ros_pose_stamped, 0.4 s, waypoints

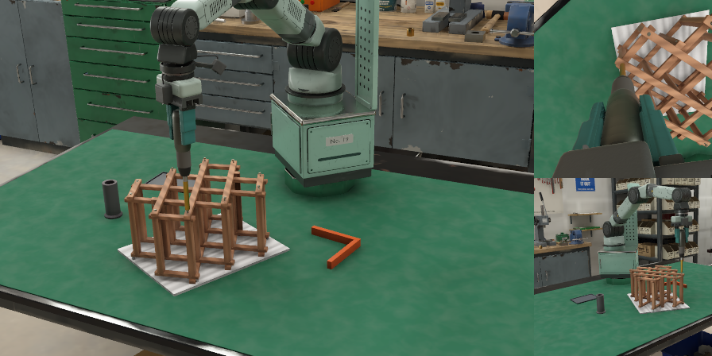R 456 403 347, 2 1 -100, 34 -94 0, 34. Camera 739 1894 896, -27 -88 -40, -95 31 -3
pose: {position: {x: 0.4563, y: 0.4032, z: 0.3471}, orientation: {x: -0.985, y: -0.172, z: -0.008, w: 0.001}}
gripper: {position: 0.0340}

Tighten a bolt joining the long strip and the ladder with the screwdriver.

pose: {position: {x: 0.4565, y: 0.4032, z: 0.3410}, orientation: {x: -0.985, y: -0.172, z: -0.008, w: 0.001}}
gripper: {position: 0.0000}
